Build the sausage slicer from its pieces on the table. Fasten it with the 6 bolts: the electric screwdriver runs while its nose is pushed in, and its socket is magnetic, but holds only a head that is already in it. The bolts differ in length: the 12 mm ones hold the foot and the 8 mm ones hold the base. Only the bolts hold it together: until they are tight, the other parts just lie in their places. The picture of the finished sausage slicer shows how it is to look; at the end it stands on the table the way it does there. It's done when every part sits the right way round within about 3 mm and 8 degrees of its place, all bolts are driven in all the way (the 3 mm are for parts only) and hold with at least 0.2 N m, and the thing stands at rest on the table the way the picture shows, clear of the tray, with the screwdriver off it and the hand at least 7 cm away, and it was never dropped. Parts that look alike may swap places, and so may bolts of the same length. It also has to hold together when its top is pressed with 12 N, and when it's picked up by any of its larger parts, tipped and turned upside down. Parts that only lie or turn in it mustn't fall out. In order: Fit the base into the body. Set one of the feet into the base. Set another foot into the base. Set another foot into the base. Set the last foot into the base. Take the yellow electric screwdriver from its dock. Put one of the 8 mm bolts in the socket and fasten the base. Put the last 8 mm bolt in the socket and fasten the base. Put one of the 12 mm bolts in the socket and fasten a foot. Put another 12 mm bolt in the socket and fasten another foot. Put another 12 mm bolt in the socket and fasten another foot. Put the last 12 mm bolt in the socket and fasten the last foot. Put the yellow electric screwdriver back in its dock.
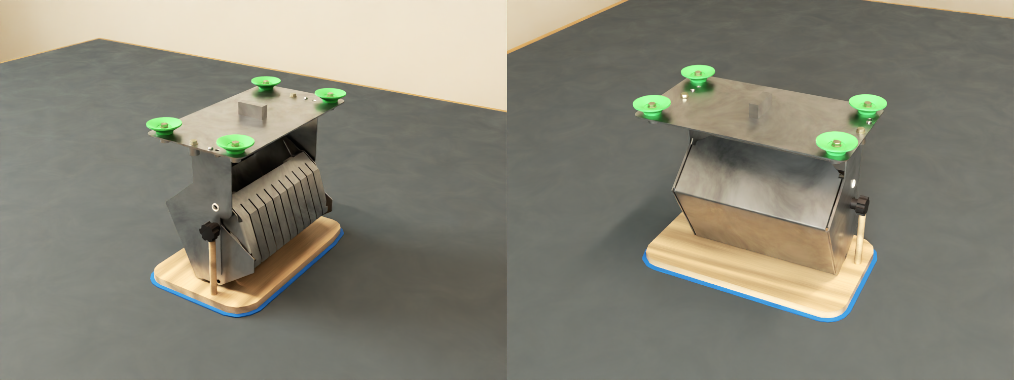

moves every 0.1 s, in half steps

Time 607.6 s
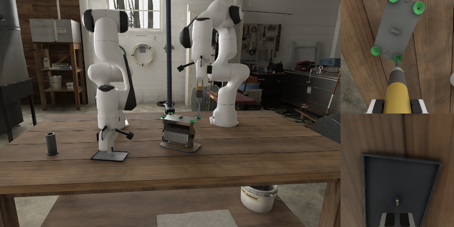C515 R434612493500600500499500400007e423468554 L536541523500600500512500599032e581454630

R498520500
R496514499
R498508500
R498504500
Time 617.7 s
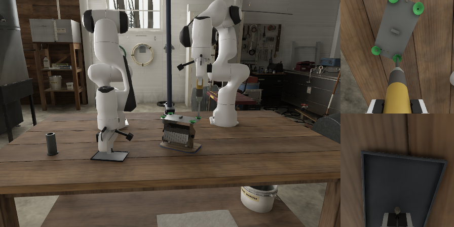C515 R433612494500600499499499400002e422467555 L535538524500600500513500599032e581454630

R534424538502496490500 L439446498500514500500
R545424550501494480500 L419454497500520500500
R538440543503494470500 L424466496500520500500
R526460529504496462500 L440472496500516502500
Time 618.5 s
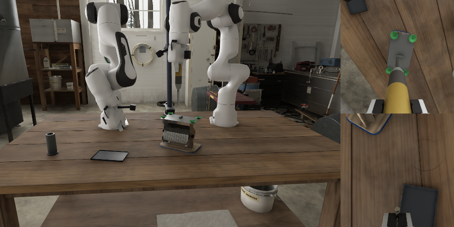C515 R446590507546589502504500400002e418455580 L508523522500600500536500593032e580453618

R540448531505496420500 L403458500500524500500
R540446531507496418500 L407460499500524500500
R536446530508496416500 L407462497500524502500
R533446532508496416500 L410468495500522502500
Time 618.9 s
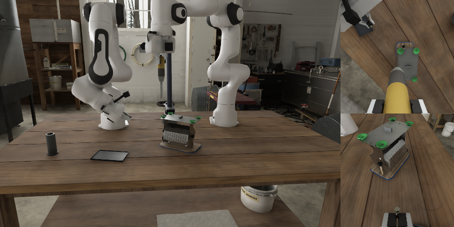C515 R455579514587550506507499400002e414455580 L488515522500600500552500586032e577455604

R535446532507496420500 L417476497500518500500
R540448529507496430500 L430488497500512500500
R547460522506498450500 L448498498500506502500
R554472515504500472500 L466506497
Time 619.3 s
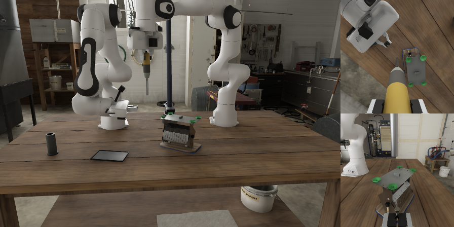C515 R464568520600505509509500400002e410459570 L473512522501600500560500580032e572459591

R549482510502500488500 L484506497
R534490505
R516496501 L500498500
hold
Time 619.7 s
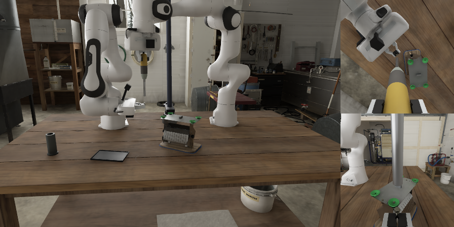C515 R472565522600499509509500400002e412458570 L471513521500600500560500580032e571460589

hold
hold
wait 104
L500504500
L502514500
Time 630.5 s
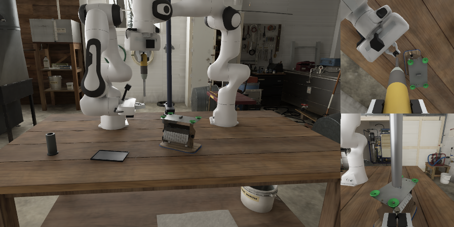C515 R472565521600499509509500400002e412458570 L471513522500600500560500580032e571460589

L502524502
L501530504
L499526504
L500518500
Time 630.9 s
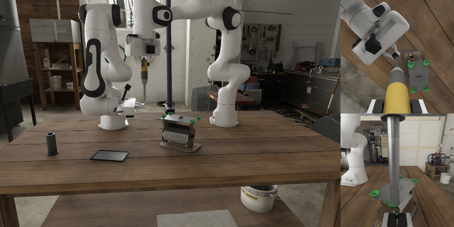C515 R472565521600499509509500400002e412458570 L471519522500600500560500580032e571460590

L500510498
L500506500
L498504500
R502498500500500498500
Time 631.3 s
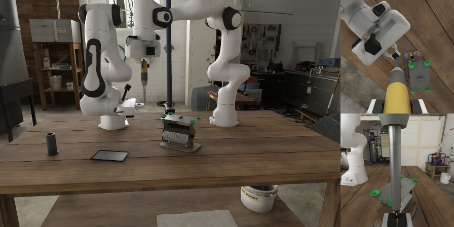C515 R472566522600499509509500400002e412458570 L471521522500600500560500580032e571460589

L498504500
R500498500 L498502500
L496504499
L496504501
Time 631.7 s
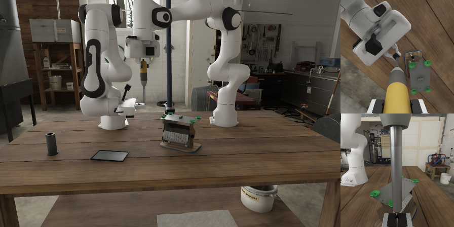C515 R472566522600499509509500400002e412459569 L470521522500600500560500580032e571460589

R500498500499500506500 L498502502502496500500
R498498500498500514500 L498502502502490500500
R496498499497500518500 L500502500502476500500
R496500499499500520500 L500502500502462502500
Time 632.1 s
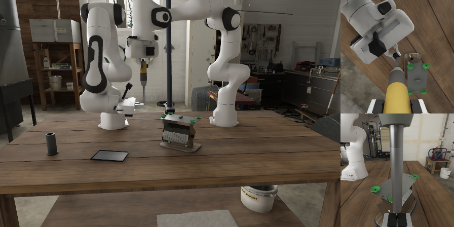C515 R471566522599509509509500400001e413457574 L470521522500600500549500587032e570461588

R498500500499500516500 L502502500502452502500
R498498500499500508500 L500502500500450500500
L500502500500450500500
L500500500502450500500
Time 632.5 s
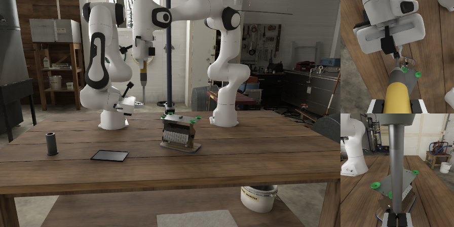C515 R471566522599514509509500400002e414455579 L470521522499600500513500599032e570460589

L500500500502450500500
L500500500500450498500
L500500500500450500500
L502500498502450500500
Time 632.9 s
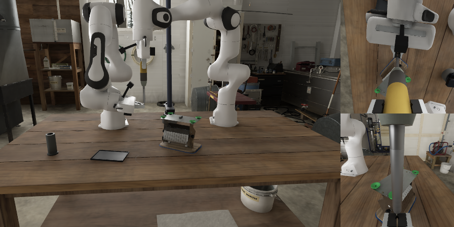C515 R471566522599514509509500400002e414455579 L470521522500600500474500597032e570460590

L500500500502450500500
L500500500500450500500
L500500500500450500500
L500500498502448500500
